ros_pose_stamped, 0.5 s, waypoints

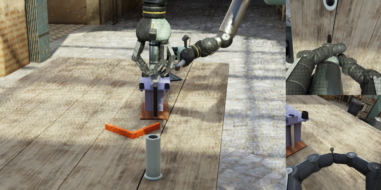R 489 -215 130, 77 60 -23, 64 -68 36, 0, tips 0 -8 128, 23 93 137, 0 5 130, -23 89 139. L 411 449 264, 3 0 -100, 100 8 3, 24, tips 0 13 144, 23 10 139, 0 -29 145, -23 -1 146. Camera 193 1647 568, 19 -94 -29, -98 -20 -1
right_pose: {position: {x: 0.4888, y: -0.2150, z: 0.1299}, orientation: {x: -0.678, y: -0.391, z: -0.616, w: 0.088}}
right_gripper: {position: 0.0000}
right_thumb: {thumb_x: 0.0000, thumb_y: -0.0082, thumb_z: 0.1284}
right_index: {index_x: 0.0230, index_y: 0.0929, index_z: 0.1373}
right_middle: {middle_x: 0.0000, middle_y: 0.0052, middle_z: 0.1305}
right_ring: {ring_x: -0.0230, ring_y: 0.0888, ring_z: 0.1390}
left_pose: {position: {x: 0.4108, y: 0.4487, z: 0.2640}, orientation: {x: 0.679, y: 0.734, z: 0.011, w: 0.011}}
left_gripper: {position: 0.0241}
left_thumb: {thumb_x: 0.0000, thumb_y: 0.0132, thumb_z: 0.1437}
left_index: {index_x: 0.0230, index_y: 0.0097, index_z: 0.1392}
left_middle: {middle_x: 0.0000, middle_y: -0.0286, middle_z: 0.1454}
left_ring: {ring_x: -0.0230, ring_y: -0.0013, ring_z: 0.1464}

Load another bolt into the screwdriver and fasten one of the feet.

right_pose: {position: {x: 0.4889, y: -0.2152, z: 0.1297}, orientation: {x: -0.679, y: -0.390, z: -0.616, w: 0.089}}
right_thumb: {thumb_x: 0.0000, thumb_y: -0.0053, thumb_z: 0.1257}
right_index: {index_x: 0.0230, index_y: 0.0940, index_z: 0.1364}
right_middle: {middle_x: 0.0000, middle_y: 0.0022, middle_z: 0.1295}
right_ring: {ring_x: -0.0230, ring_y: 0.0882, ring_z: 0.1397}
left_pose: {position: {x: 0.3999, y: 0.5370, z: 0.2603}, orientation: {x: 0.704, y: 0.710, z: 0.013, w: 0.010}}
left_gripper: {position: 0.0093}
left_thumb: {thumb_x: 0.0000, thumb_y: -0.0038, thumb_z: 0.1356}
left_index: {index_x: 0.0230, index_y: 0.0096, index_z: 0.1391}
left_middle: {middle_x: 0.0000, middle_y: -0.0041, middle_z: 0.1374}
left_ring: {ring_x: -0.0230, ring_y: -0.0007, ring_z: 0.1461}
